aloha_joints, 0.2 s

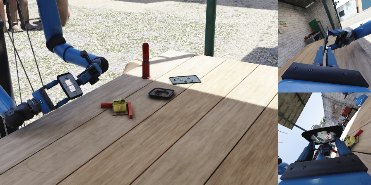R joints 17 -1 74 114 -83 127, 501 -131 155, 49 80 35, 61 -2 -79, 70. L joints -8 3 85 92 -66 51, 507 -51 159, 27 -96 2, -78 -23 -59, 15. Torso joints 662. Base. Camera 1519 -1169 740, -50 77 -39, 84 54 -2
[-0.138, 0.046, 1.484, 1.610, -1.157, 0.887, 0.15, 0.293, -0.010, 1.294, 1.998, -1.446, 2.215, 0.75, 0.662, 0.000, 0.000, 0.000]

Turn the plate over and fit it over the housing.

[-0.174, 0.058, 1.471, 1.613, -1.113, 0.885, 0.15, 0.293, -0.011, 1.294, 2.000, -1.447, 2.214, 0.64, 0.662, 0.000, 0.000, 0.000]
